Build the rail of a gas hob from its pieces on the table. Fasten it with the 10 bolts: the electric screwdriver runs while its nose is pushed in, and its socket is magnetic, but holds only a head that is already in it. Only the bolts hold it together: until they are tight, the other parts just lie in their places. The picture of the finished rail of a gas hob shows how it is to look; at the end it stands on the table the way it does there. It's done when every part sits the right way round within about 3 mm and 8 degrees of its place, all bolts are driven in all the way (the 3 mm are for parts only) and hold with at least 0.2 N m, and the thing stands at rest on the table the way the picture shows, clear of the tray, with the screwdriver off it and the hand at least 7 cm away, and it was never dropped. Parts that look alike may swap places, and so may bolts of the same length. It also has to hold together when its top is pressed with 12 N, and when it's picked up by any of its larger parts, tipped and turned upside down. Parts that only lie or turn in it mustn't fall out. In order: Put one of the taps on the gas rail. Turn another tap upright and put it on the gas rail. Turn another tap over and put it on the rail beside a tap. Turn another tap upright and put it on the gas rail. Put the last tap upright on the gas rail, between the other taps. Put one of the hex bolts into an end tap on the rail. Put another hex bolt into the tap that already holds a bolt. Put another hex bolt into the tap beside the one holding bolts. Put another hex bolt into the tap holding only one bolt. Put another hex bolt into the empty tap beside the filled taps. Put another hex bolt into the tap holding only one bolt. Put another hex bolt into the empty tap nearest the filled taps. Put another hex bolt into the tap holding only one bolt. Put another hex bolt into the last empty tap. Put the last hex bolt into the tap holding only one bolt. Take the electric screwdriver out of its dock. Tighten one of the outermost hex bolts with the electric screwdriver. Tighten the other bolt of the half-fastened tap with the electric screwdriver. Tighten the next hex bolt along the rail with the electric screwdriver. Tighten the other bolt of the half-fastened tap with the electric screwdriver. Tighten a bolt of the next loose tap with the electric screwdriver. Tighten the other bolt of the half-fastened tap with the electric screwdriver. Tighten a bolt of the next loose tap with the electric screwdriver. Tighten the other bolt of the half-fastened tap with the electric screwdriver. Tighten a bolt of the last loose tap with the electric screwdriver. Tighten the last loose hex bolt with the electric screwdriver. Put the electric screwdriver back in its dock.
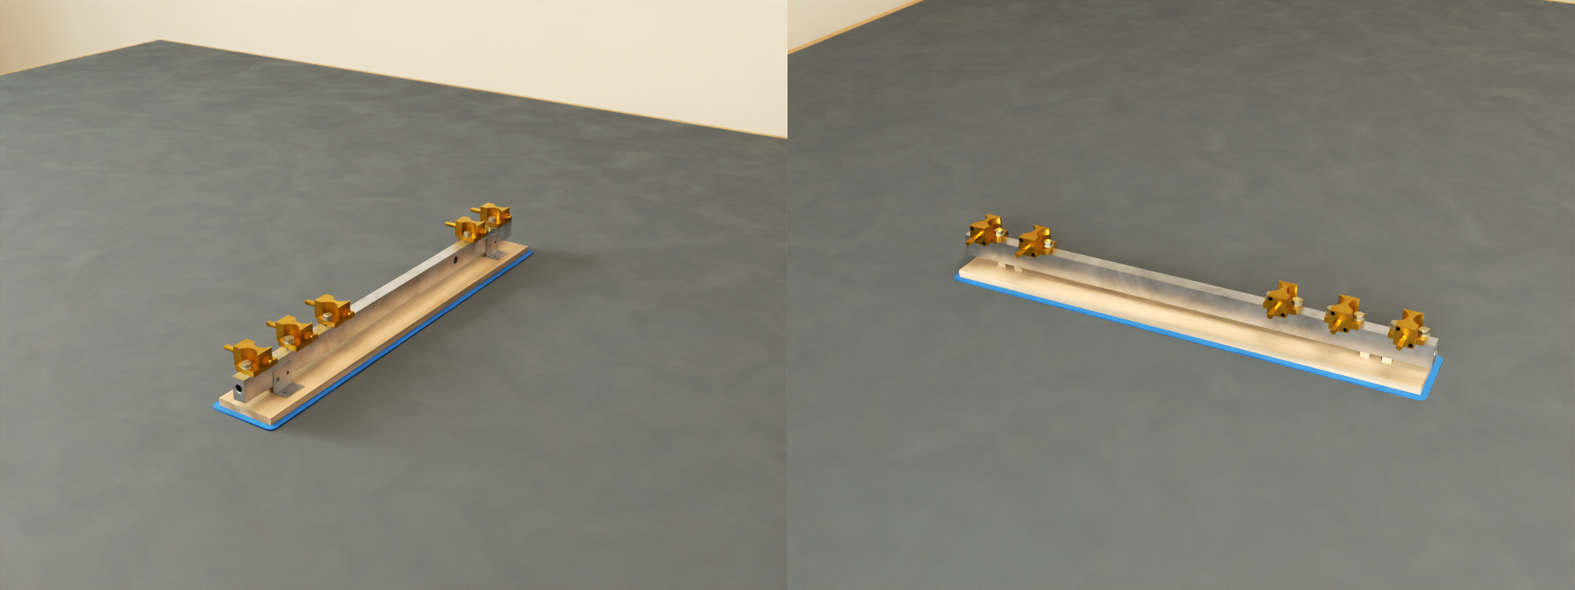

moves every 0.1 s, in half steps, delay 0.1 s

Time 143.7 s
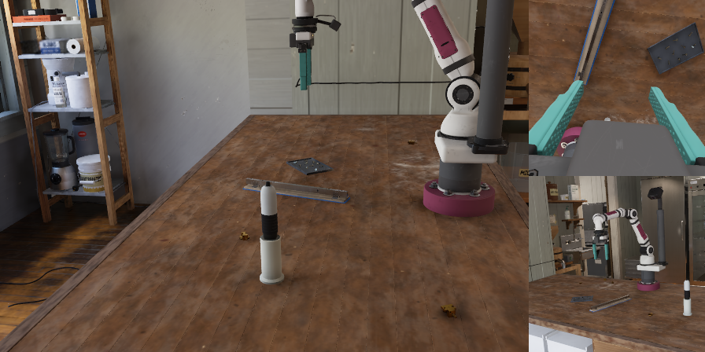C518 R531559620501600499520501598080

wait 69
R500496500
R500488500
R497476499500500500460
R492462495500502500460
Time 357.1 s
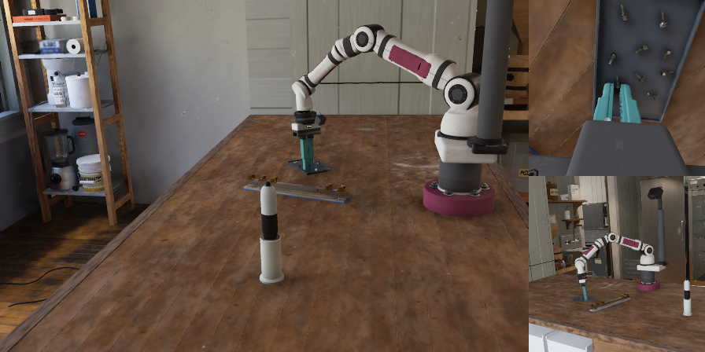C518 R534629656503599491591501542007

hold
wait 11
R500492500
R499482498
R498470497498502501500
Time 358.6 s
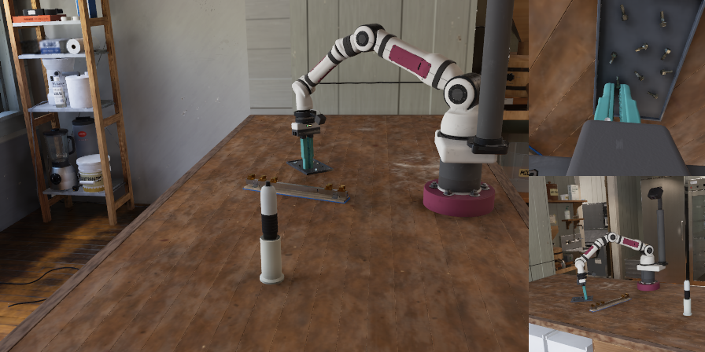C518 R534628656503600491591501542006

R495460492496504500500
R490462480491510501500
R484480467483520504500
R477494460478526507500
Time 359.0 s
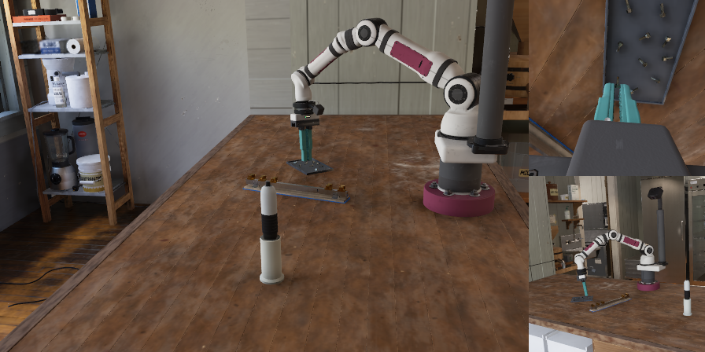C518 R533621653502599486593503537006

R472500456475530506500
R469502456473530506500
R466502458473530506500
R464500459473530506500
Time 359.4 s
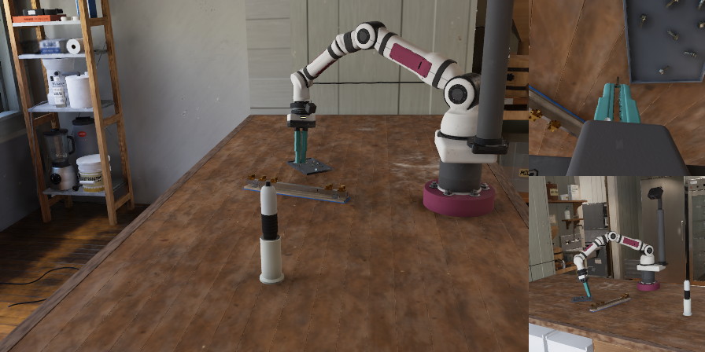C518 R527621644493595470598512515006

R464498454471530507500
R462496455471528507500
R463494460471528507500
R463492464470528505500
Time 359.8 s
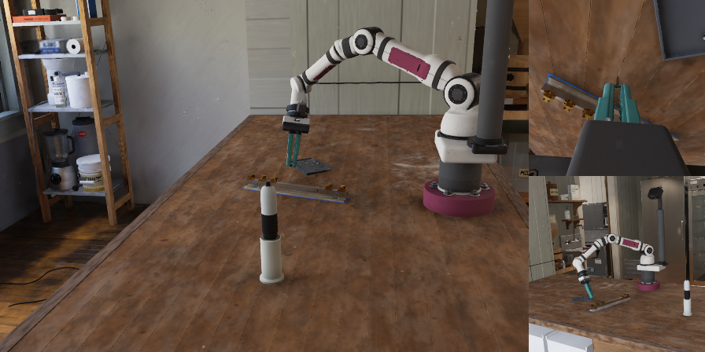C518 R519620635482587454598516492006

R461488465470528505500
R461488468470528505500
R461484473468526506500
R461482475467526504500
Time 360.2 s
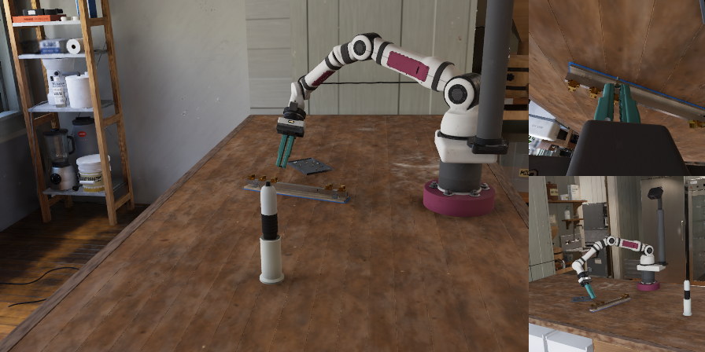C518 R511618628470576442594515470006

R461482475467526504500
R459482476467524504500
R458480479467524504500
R459480484467524504500
